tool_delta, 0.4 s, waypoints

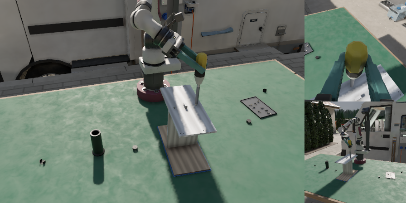R 160 394 744, 80 53 -29, -34 0 -94, 33. Camera 745, 0 58 81, 100 0 0

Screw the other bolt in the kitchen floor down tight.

R497500502500500500468
